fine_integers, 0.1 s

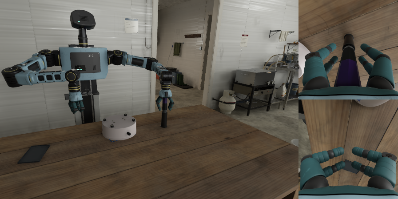R 411 -105 926, 0 0 -100, 98 20 0, 14, tips 19 -15 109, 19 15 109, -19 15 109, -19 -15 109. L 463 452 900, 1 -1 -100, 32 95 -1, 56, tips 18 36 131, 19 -36 132, -19 -35 132, -19 36 131. Base. Camera 1443 -146 1320, -86 42 -30, 43 90 2
41051,-10452,92596,19862,24302,22,1405,1858,-1526,10892,1857,1499,10931,-1857,1498,10875,-1857,-1484,10898,46276,45191,90017,5136,30892,-125,5607,1841,3636,13131,1857,-3591,13158,-1857,-3520,13153,-1857,3555,13127,0,0,0

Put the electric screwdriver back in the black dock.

41033,-10451,92606,19864,24304,27,1574,1858,-1723,10889,1857,1711,10939,-1857,1704,10874,-1857,-1689,10896,46270,45203,90050,5142,30893,-125,5819,1841,3723,13128,1857,-3752,13152,-1857,-3666,13149,-1857,3702,13124,-9,-4,0
